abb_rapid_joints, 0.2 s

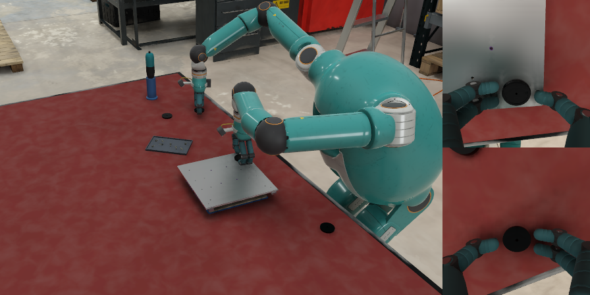R joints 76 111 -74 99 -75 61 -70, 412 -543 5, 0 1 -100, -24 -97 -1, 47, tips 0 -33 130, 12 32 131, -12 32 131. L joints 117 24 -79 100 -92 86 11, 388 -99 42, 0 -1 -100, 0 -100 1, 47, tips 0 33 130, 12 -31 131, -12 -31 131. Torso joints 362. Base. Camera 865 1193 913, -26 -82 -52, -96 29 2
T_ROB_R: MoveAbsJ [75.9,110.7,-74.2,98.9,-74.7,61.4,-69.7], vmax, fine, tool0;
T_ROB_R: g_MoveTo 47.2;
T_ROB_R: Set_thumb [0.0,-32.6,129.7];
T_ROB_R: Set_index [11.5,31.6,131.0];
T_ROB_R: Set_middle [-11.5,31.8,131.0];
T_ROB_L: MoveAbsJ [116.7,24.2,-78.6,99.6,-91.6,86.0,10.7], vmax, fine, tool0;
T_ROB_L: g_MoveTo 47.4;
T_ROB_L: Set_thumb [0.0,33.3,130.0];
T_ROB_L: Set_index [11.5,-31.3,130.8];
T_ROB_L: Set_middle [-11.5,-31.1,130.8];
Set_torso [362.5];
Set_base [0.0,0.0,0.0];

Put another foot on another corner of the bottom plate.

T_ROB_R: MoveAbsJ [75.3,110.1,-74.6,98.6,-75.1,60.4,-69.5], vmax, fine, tool0;
T_ROB_R: g_MoveTo 47.3;
T_ROB_R: Set_thumb [0.0,-32.5,129.8];
T_ROB_R: Set_index [11.5,31.5,131.0];
T_ROB_R: Set_middle [-11.5,32.5,130.9];
T_ROB_L: MoveAbsJ [116.7,24.1,-78.6,99.5,-91.6,86.0,10.6], vmax, fine, tool0;
T_ROB_L: g_MoveTo 47.7;
T_ROB_L: Set_thumb [0.0,33.6,130.0];
T_ROB_L: Set_index [11.5,-31.5,130.8];
T_ROB_L: Set_middle [-11.5,-31.6,130.6];
